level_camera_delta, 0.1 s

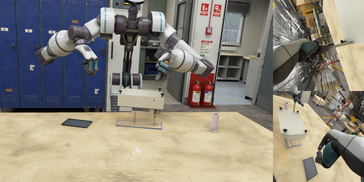R -244 258 1343, 0 100 0, 63 0 -77, 0, tips 24 45 133, 27 71 135, 8 54 93. L 218 209 1280, 62 35 -71, 72 11 68, 0, tips 85 -117 98, 31 -42 84, 7 -44 73. Base. Camera 532, 2 24 97, 100 -6 0

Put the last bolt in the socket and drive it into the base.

R500500499t500500500i500500500m500500499 L500502499499500499500t499500501i500499496m500496495 B500500500
